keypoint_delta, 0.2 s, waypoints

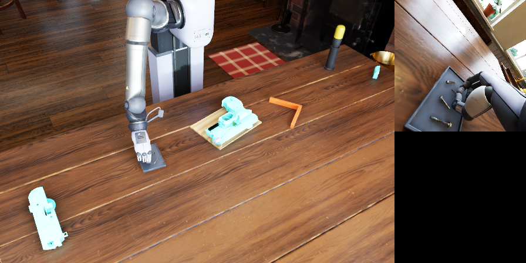R -164 883 831, 0 100 0, 24 0 -97, 0, tips 15 34 89, 16 45 91, 5 37 55, -8 36 49. Base. Camera 884, 1 67 74, 100 -1 0

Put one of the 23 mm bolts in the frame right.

R500492500t501503499i501496498m500500499r500500499 B500500500
